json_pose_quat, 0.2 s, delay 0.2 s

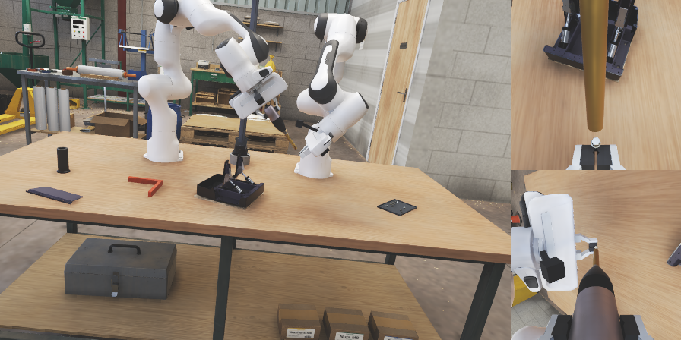R 448 104 332, 2 66 -75, -1 -75 -66, 37. L 451 239 192, -1 -64 -77, -100 2 0, 2. Camera 1781 46 527, -95 2 -30, -1 99 10
{"right": {"position": [0.448, 0.104, 0.332], "rotation": [0.351, -0.936, 0.009, -0.005], "gripper": 0.037}, "left": {"position": [0.451, 0.239, 0.192], "rotation": [0.244, 0.657, -0.671, 0.240], "gripper": 0.002}}

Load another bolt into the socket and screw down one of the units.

{"right": {"position": [0.448, 0.110, 0.325], "rotation": [0.353, -0.936, 0.009, -0.005], "gripper": 0.027}, "left": {"gripper": 0.000}}
